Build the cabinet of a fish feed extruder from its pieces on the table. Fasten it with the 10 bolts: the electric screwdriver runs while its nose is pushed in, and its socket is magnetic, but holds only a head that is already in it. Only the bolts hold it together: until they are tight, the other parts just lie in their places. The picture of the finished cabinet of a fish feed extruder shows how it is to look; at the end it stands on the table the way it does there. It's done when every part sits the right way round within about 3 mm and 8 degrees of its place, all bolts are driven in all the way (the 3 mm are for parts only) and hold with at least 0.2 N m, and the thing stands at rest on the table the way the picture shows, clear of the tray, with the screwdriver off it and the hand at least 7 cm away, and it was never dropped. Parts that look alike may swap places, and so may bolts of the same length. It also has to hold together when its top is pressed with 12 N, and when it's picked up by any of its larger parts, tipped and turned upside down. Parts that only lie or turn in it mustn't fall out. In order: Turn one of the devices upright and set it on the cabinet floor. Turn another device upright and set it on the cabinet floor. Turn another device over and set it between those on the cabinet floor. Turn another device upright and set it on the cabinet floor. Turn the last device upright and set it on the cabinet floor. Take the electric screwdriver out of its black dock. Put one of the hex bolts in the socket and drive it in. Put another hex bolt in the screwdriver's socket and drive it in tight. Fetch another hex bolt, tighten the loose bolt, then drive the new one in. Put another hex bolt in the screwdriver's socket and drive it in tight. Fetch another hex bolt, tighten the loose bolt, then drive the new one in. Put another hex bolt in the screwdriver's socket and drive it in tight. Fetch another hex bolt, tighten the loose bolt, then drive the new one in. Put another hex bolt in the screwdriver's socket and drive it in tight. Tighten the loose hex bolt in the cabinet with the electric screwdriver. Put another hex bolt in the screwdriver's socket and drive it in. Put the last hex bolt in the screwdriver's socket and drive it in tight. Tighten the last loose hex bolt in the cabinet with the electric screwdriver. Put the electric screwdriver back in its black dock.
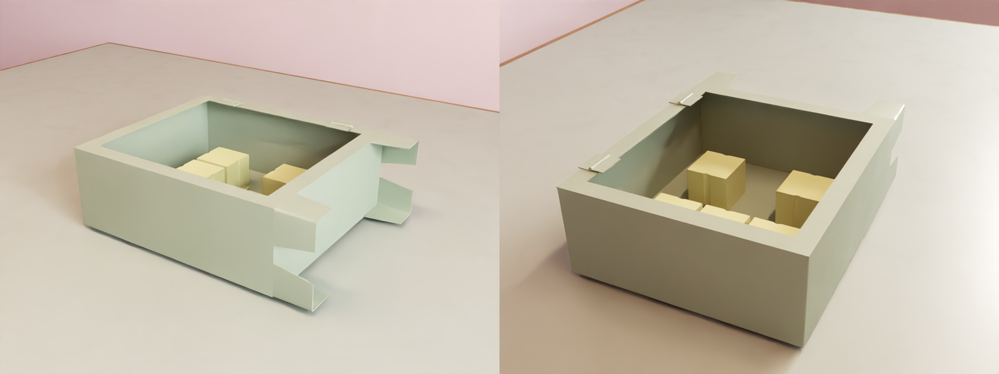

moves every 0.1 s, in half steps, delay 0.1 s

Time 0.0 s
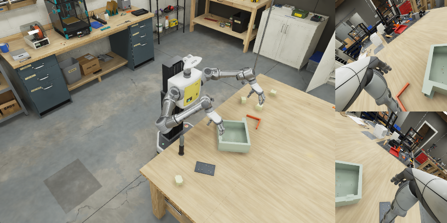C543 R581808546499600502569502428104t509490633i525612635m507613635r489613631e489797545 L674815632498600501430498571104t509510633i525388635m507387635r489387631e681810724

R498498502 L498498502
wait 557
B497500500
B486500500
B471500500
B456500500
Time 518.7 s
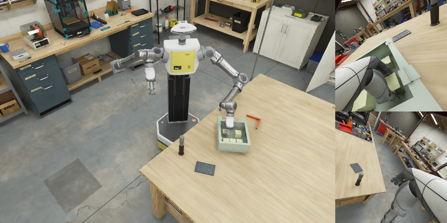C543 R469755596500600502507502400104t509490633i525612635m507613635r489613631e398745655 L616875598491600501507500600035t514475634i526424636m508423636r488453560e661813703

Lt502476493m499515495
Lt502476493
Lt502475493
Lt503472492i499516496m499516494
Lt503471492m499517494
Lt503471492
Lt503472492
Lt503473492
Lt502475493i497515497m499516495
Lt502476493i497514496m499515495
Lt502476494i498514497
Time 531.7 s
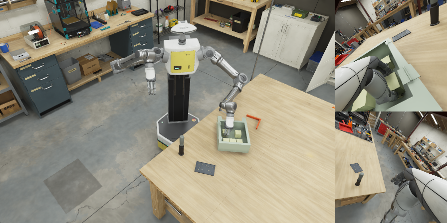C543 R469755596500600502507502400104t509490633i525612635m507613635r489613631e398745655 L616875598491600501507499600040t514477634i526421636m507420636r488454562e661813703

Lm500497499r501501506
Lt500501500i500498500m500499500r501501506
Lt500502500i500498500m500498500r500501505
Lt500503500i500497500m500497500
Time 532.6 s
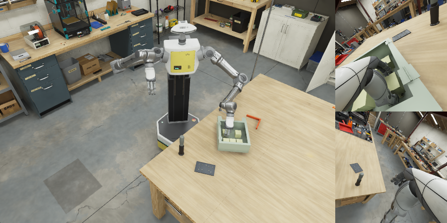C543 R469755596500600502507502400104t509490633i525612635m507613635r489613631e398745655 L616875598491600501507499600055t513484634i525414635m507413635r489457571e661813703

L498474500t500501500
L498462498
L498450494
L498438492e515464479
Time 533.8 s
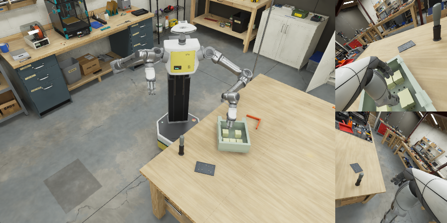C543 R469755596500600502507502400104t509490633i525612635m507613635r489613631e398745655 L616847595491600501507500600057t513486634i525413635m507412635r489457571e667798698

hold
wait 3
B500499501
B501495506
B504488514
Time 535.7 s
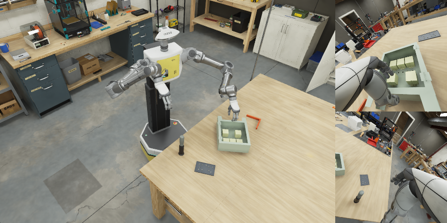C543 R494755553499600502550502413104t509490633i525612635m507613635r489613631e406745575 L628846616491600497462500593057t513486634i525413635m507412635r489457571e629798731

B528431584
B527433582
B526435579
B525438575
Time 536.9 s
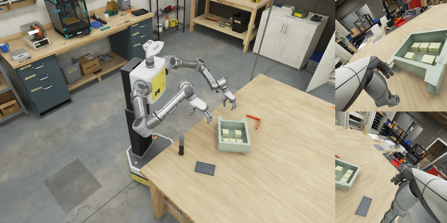C543 R549755520498600502589503454104t509490633i525612635m507613635r489613631e462745491 L627846645494600493418499558057t513486634i525413635m507412635r489457571e566798743

hold
hold
hold
hold
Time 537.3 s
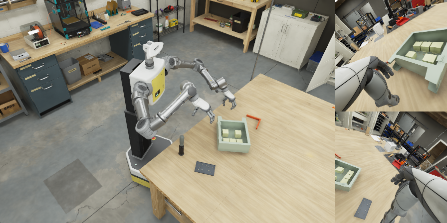C543 R552755520498600502590502456104t509490633i525612635m507613635r489613631e466745489 L627846647495600493417499556057t513486634i525413635m507412635r489457571e563798743

hold
hold
hold
hold
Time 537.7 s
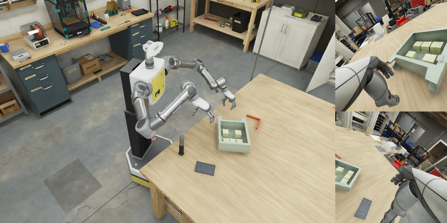C543 R552755521498600502590502456104t509490633i525612635m507613635r489613631e466745489 L627846647494600493417499556057t513486634i525413635m507412635r489457571e563798743

hold
hold
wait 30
R498498502
R496498508504502498500
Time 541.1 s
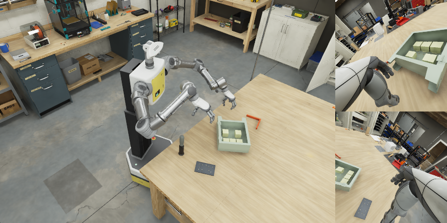C543 R552755521498600502590502456104t509490633i525612635m507613635r489613631e466745489 L627846647494600493417499556057t513486634i525413635m507412635r489457571e563798743

R495500514510504496500e496500500
R495500520518506495500e490498498
R493498528524508495500e488496498
R491496536530510495500e484494497
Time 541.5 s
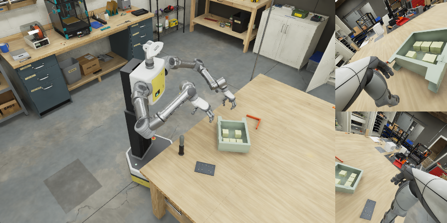C543 R552755524501599511588504453104t509490633i525612635m507613635r489613631e464745488 L627846647494600493417499556057t513486634i525413635m507412635r489457571e563798743

R488496544536514495500e480496497
R486490549544518494500e476494497
R484486555552522496500e470492497
R482482557560526498500e468490497
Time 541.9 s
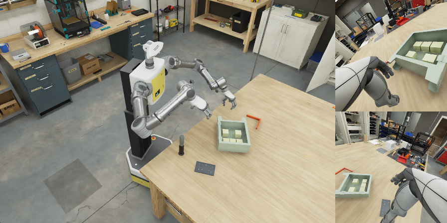C543 R550754535507593537583515446104t509490633i525612635m507613635r489613631e460743488 L627846647494600493417499556057t513486634i525413635m507412635r489457571e563798743

R480474559568530503500e464492499
R480464559576536505500e460488498
R480458559582542511500e458490500
R480448553589546518500e456486500
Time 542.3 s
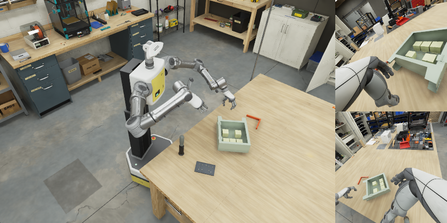C543 R546748549519565573569544443104t509490633i525612635m506613635r489613631e452740487 L627846647494600493417499556057t513486634i525413635m507412635r489457571e563798743

R482442545595548524500e454490502
R487432531603552530500e450484504
R491428516609556539500
R496426500612560545500e448484508
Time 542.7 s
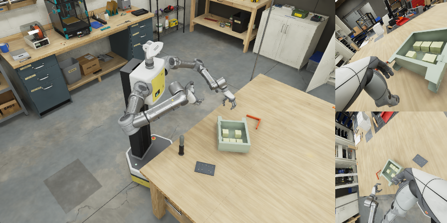C543 R544733559543513590539587469104t509490633i525612635m506613635r489613631e442737488 L627846647494600493417499556057t513486634i525413635m507412635r489457571e564798743

R501430482618562553500
R507432464626562557500e443480514
R512444446632562561500
R515458429637564566500
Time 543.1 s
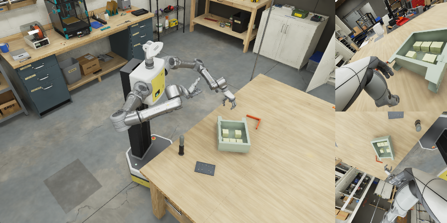C543 R547717553581473552504591542104t509490633i525612635m506613635r489613631e430733490 L627846647494600493417499556057t513486634i525413635m507412635r489457571e564798743

R518476413645564568500
R520496399651562566500
R521516387650562560500
R517530379638564552500
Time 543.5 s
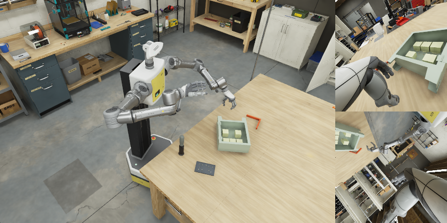C543 R553713531599499489511511599104t509490633i525612635m506613635r489613631e420730494 L627846647494600493417500556057t513486634i525413635m507412635r489457571e564798743

R509536370620566543500
R496540364603570534500
R480538357585572530500
R464538358571570529500
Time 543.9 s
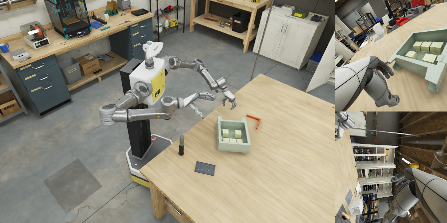C543 R554723502581548465558448562104t509490633i525612635m506613635r489613631e413727497 L627846647494600493417499556057t513486634i525413635m507412635r489457571e564798743

R445542370559568530500
R429542385547564530500
R416542404541556532500
R409542426539548534500
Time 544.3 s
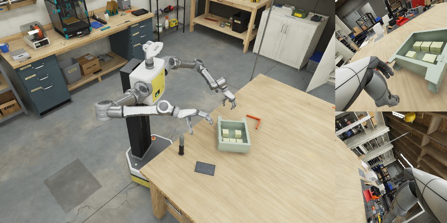C543 R541734475550577461585448506104t509490633i525612635m506613635r489613631e407723501 L627846647494600493417499556057t513486634i525413635m507412635r489457571e564798743

R408542450539540534500e479492513
R411542472537534532500
R416538489533526529500
R422534501531520529500
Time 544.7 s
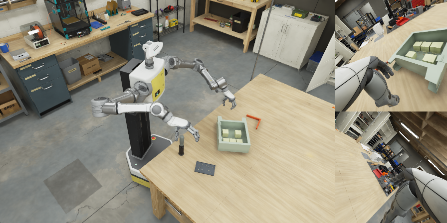C543 R521744466522594475591471471104t509490633i525612635m506613635r489613631e401720505 L627846647494600493417499556057t513486634i525413635m507412635r489457571e564798743

R430526509529516525500e490502504
R439520516525512521500
R451516518521508519500
R461512518517504517500
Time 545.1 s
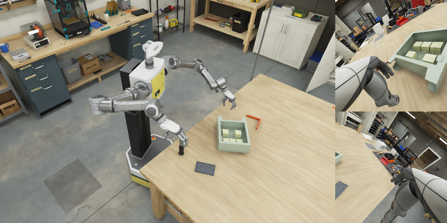C543 R507751468505600493590492458104t509490633i525612635m506613635r489613631e397719508 L627846647494600493417499556057t513486634i525413635m507412635r489457571e564798743

R471506515514502511500
R480502511510502506500
hold
hold
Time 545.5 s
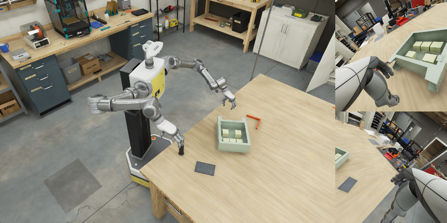C543 R502752471498600502590502456104t509490633i525612635m506613635r489613631e396718509 L627846647494600493417499556057t513486634i525413635m507412635r489457571e564798743

hold
hold
hold
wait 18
L492498496500504500500
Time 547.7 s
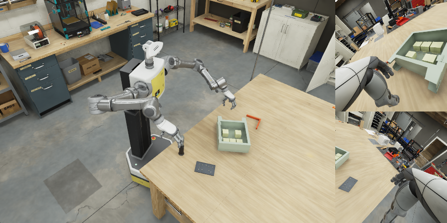C543 R502752471498600502590503456104t509490633i525612635m506613635r489613631e396718509 L627846647494600493417499556057t513486634i525413635m507412635r489457571e564798743

L484496489500510500500
L473492477500518500500
L461488464502528500500
L448484450502538500500
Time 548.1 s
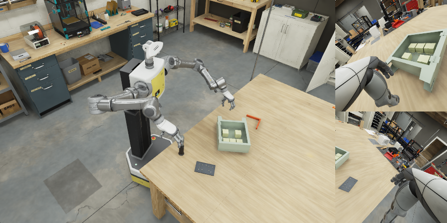C543 R502752471498600502590503456104t509490633i525612635m506613635r489613631e396718509 L624846644494600493421499561057t513486634i525413635m507412635r489457571e564797743

L437480437502548500500
L427478431502552500500
L425478427502554500500
L423480427502556500500
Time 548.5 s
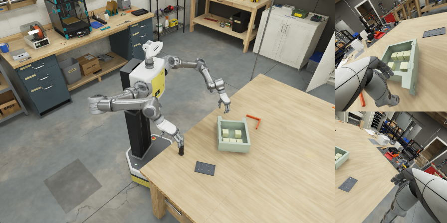C543 R502752471498600502590503456104t509490633i525612635m506613635r489613631e396718509 L609842631493600498448498585057t513486634i525413635m507412635r489457571e568794739

L425480427502556500500
L423478429502556500500
L421476431500554500500
L421476431500554500500
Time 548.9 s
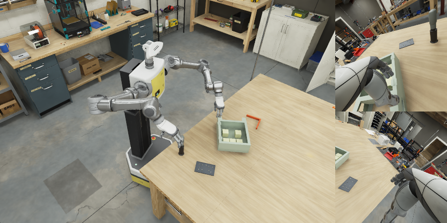C543 R502752471498600502590503456104t509490633i525612635m506613635r489613631e396718509 L594838617494600503485496599057t513486634i525413635m507412635r489457571e575791729

L421476431502556500500
L423476431502556500500
L421476431500556500500
L423476429500556498500
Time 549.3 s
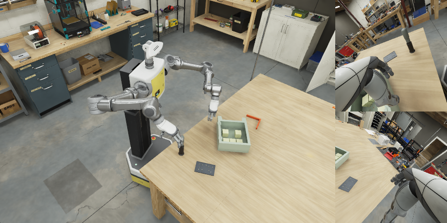C543 R502752471498600502590503456104t509490633i525612635m506613635r489613631e396718509 L578834603497600506524495597057t513486634i525413635m507412635r489457571e582789714

R498498504 L425478429500554498500
L425478431500554498500
L423478433500554498500
L423476433500554498500
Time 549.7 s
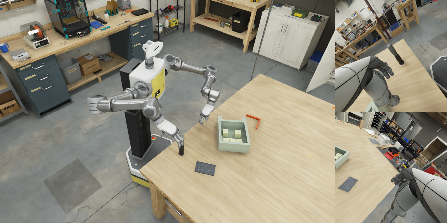C543 R502753471498600502590503456104t509490633i525612635m506613635r489613631e396718509 L563829589501600507559494580057t513486634i525413635m507412635r489457571e586786694

L425476433500554498500
L425476433498554498500
L425478431498554498500
L423480431498554498500
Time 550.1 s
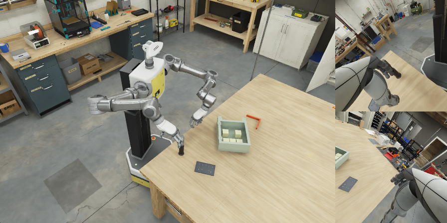C543 R502753471498600502590503456104t509490633i525612635m506613635r489613631e396718509 L548825575505600505586493551057t513486634i525413635m507412635r489457571e585783670

L421482431498554498500
L423486435498554498500
L429492437498552498500
L436500447498544498500
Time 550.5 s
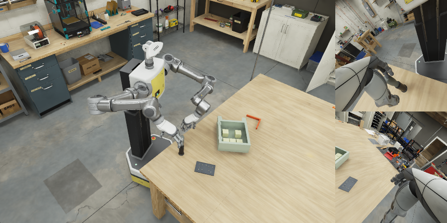C543 R501753471498600502590503456104t509490633i525612635m506613635r489613631e396718509 L534822561508600502599492515057t513486634i525413635m507412635r489457571e578779646

L448506458498534498500
L463508472498524498500
L479508485498514500500
L490506496
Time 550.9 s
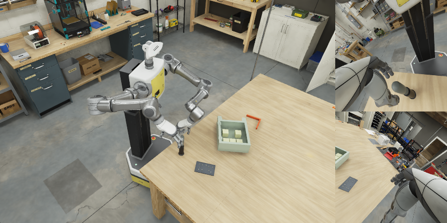C543 R501753471498600502590503456104t509490633i525612635m506613635r489613631e396718509 L525824552509600499599491492057t513486634i525413635m507412635r489457571e568777630

L496502500
hold
hold
hold
hold
